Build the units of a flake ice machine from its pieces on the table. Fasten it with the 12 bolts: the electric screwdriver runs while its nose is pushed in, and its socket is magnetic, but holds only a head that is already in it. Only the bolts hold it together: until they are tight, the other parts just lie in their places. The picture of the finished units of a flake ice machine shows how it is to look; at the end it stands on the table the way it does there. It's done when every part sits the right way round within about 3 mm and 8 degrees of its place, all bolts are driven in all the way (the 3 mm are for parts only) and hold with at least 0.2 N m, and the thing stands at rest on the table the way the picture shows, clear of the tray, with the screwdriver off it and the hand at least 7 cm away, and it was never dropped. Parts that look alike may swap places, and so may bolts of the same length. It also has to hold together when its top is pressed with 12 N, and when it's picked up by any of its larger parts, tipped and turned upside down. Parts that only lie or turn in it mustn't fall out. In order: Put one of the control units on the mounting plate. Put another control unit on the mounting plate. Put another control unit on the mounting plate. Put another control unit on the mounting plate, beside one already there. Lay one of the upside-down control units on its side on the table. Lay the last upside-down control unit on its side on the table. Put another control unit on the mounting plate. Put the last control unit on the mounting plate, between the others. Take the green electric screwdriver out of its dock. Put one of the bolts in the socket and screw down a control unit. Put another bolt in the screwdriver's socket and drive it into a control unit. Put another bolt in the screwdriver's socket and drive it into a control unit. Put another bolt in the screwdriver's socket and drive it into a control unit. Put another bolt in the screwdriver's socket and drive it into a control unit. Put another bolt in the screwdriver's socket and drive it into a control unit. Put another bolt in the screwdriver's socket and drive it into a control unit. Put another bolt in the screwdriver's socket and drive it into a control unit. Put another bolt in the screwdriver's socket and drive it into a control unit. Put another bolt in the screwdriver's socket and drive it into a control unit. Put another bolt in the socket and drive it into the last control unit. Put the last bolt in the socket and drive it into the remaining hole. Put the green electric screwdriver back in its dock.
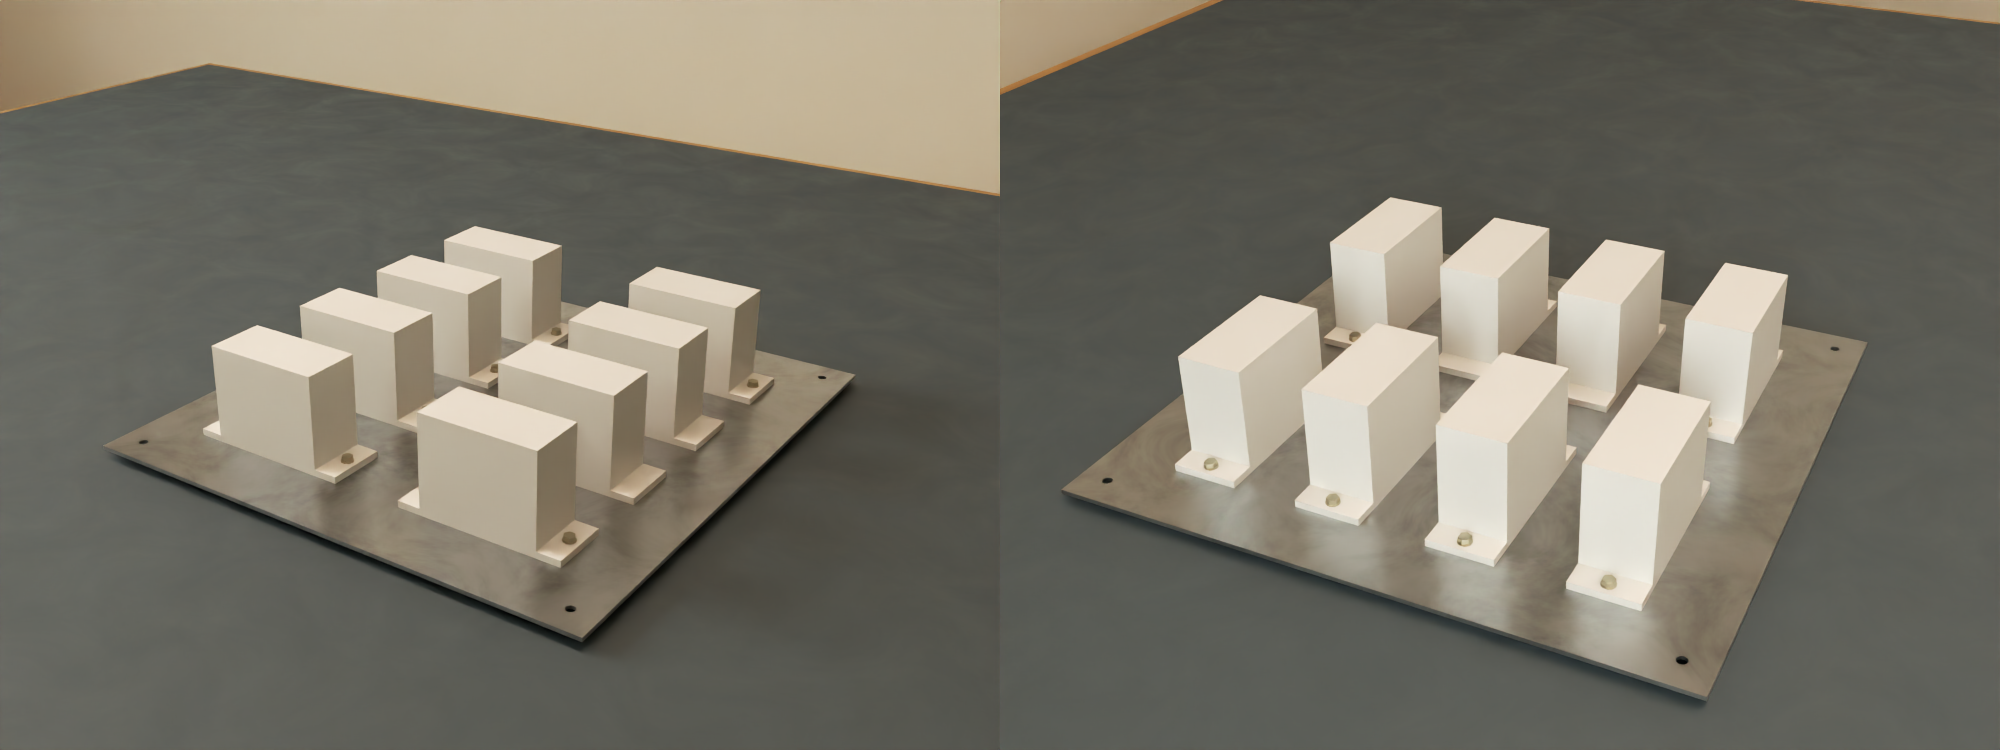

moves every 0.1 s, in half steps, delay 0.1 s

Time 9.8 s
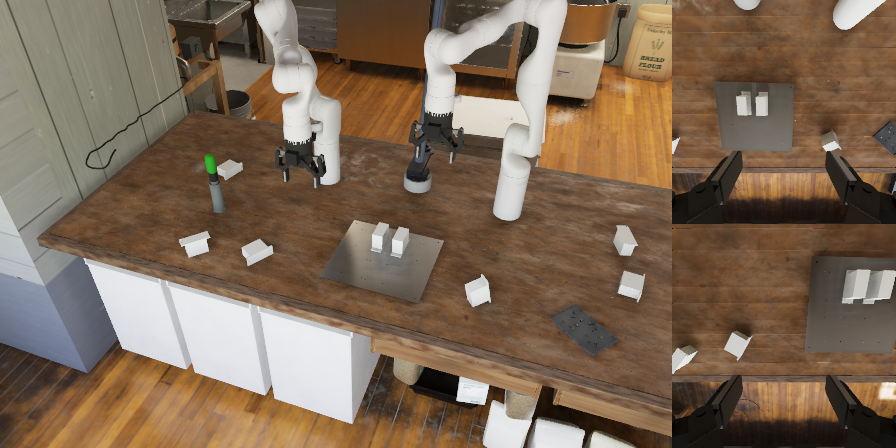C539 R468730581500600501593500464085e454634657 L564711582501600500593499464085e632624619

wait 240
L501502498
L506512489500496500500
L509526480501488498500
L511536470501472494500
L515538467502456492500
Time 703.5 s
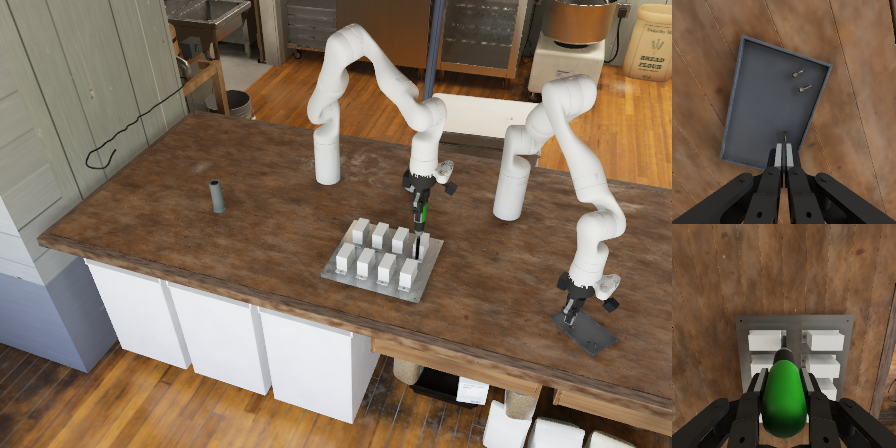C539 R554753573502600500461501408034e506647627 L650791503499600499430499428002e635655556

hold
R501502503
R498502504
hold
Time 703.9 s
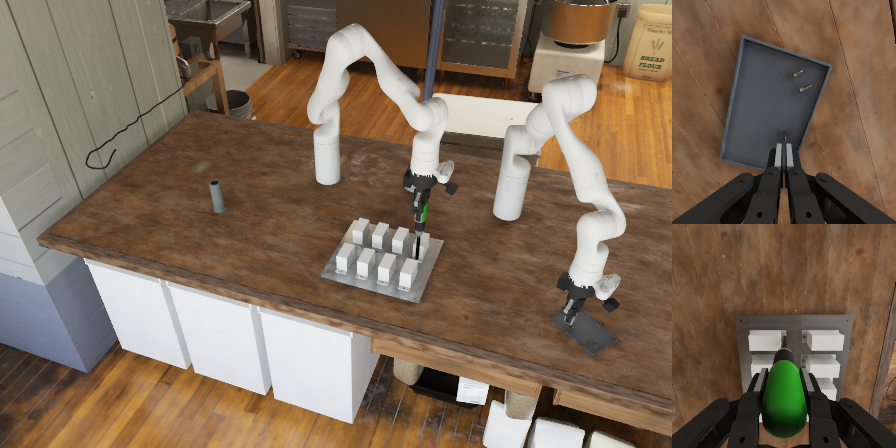C539 R555753573502600499461500408034e506647628 L650791503499600499430499428002e635655556

R497500501
R496500498
R497500496
R498500495
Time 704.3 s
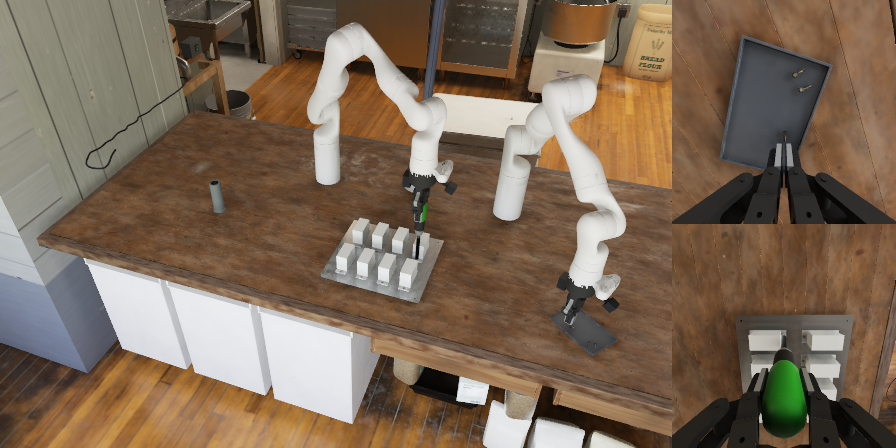C539 R554753573502600499462500408034e505647628 L650791503499600499430499428002e635655556

R502500496
R504500497
R504500500
R505500503
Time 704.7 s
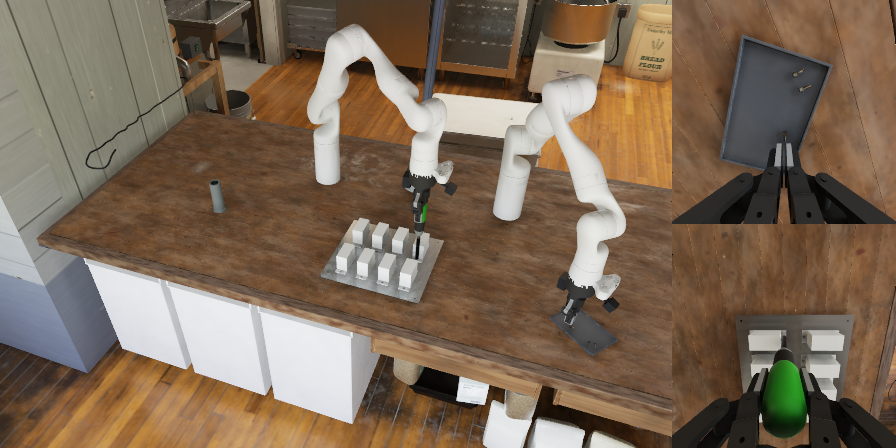C539 R554753572502600500461501408034e506647627 L650791503499600499430499428002e635655556

R503500504
R502500505
R497500505
R496500503
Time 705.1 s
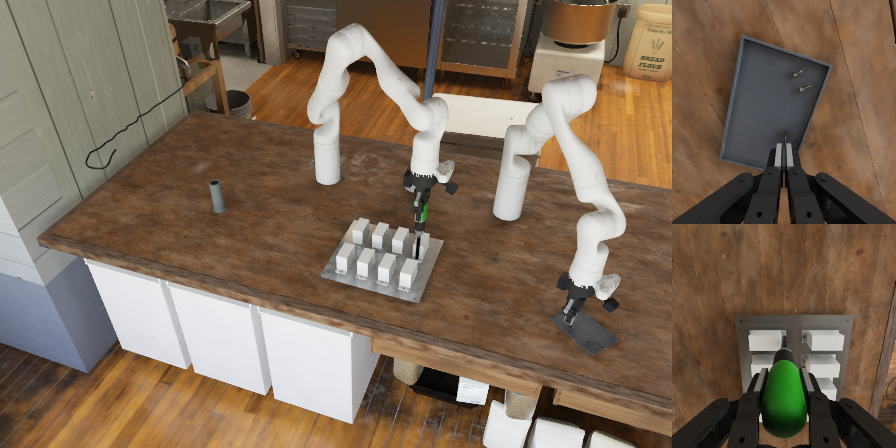C539 R555753573502600499461500408034e506646628 L650791503499600499430499428002e635655556

hold
R499500497
R502500496
hold
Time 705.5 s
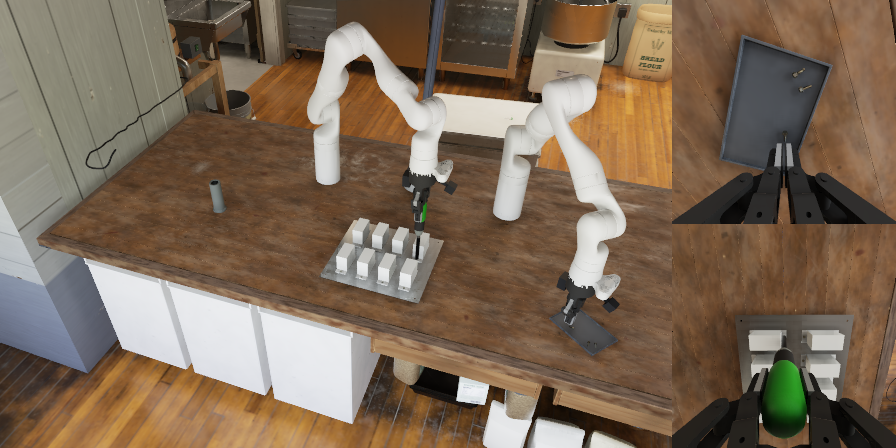C539 R554753573502600499461500408034e506647628 L650791503499600499430499428002e635655556

R500500500
hold
hold
hold
hold
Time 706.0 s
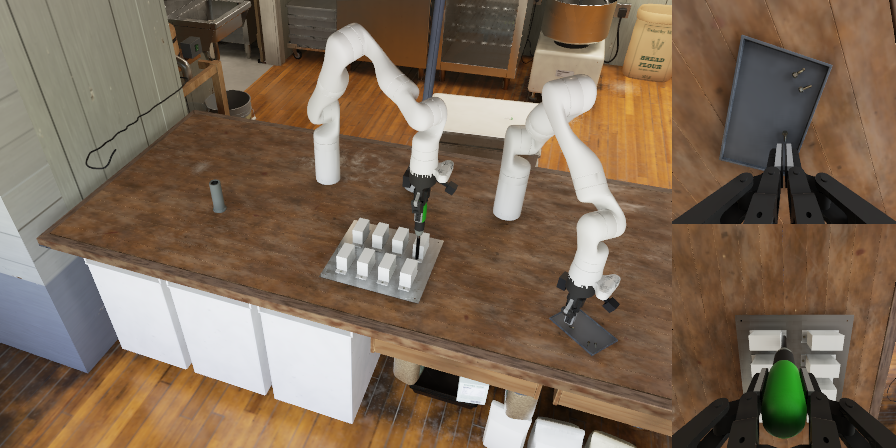C539 R554753573502600500461500408034e505647628 L650791503499600499430499428002e635655556

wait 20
R500504500
R501506498
hold
hold
R500506500
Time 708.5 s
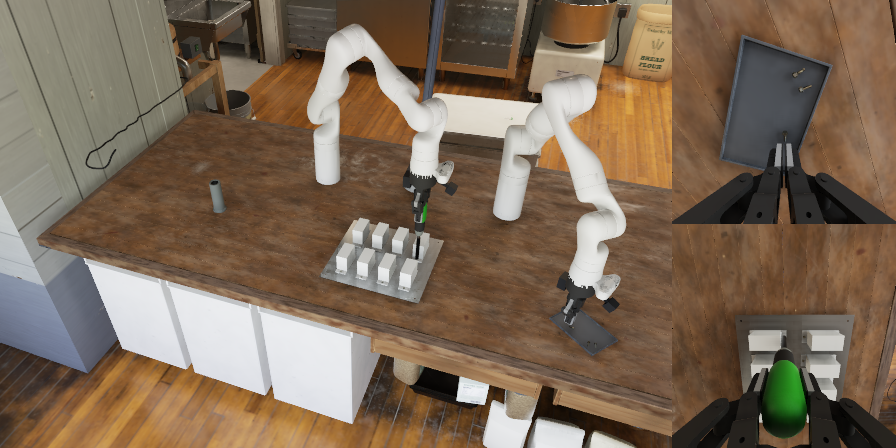C539 R554753573502600500461501408034e506647627 L650791503499600499430499428002e635655556

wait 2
R500508500
R500510500
hold
R500510500
hold
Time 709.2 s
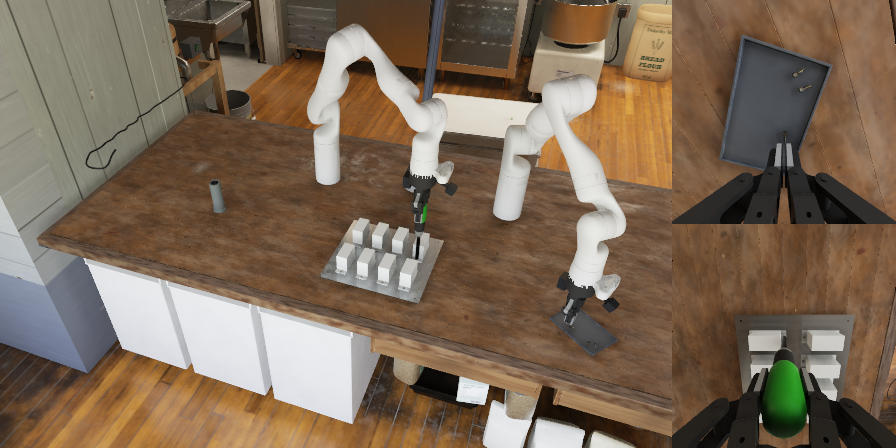C539 R554753573502600500461500408034e506647627 L650791503499600499430499428002e635655556

R500512500
hold
hold
hold
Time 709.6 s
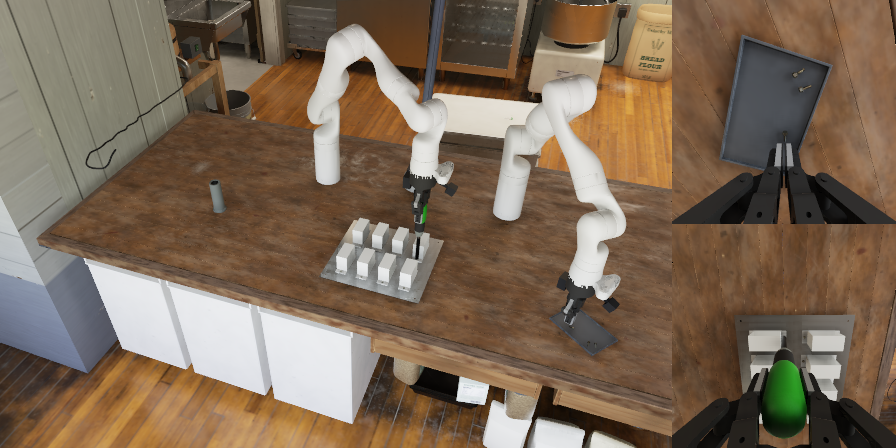C539 R554753573502600500461500408034e506647627 L650791503499600499430499428002e635655556

R500512500
hold
hold
hold
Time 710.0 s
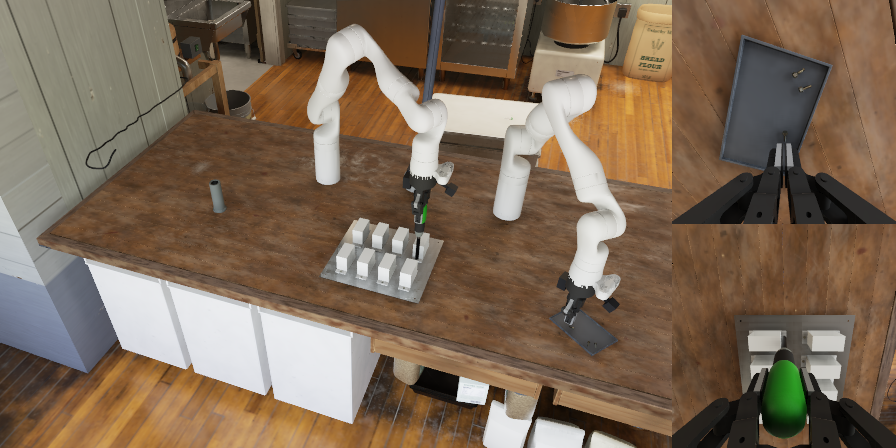C539 R554754573502600500461500408034e506647627 L650791503499600499430499428002e635655556

R500512500
hold
hold
R500512500
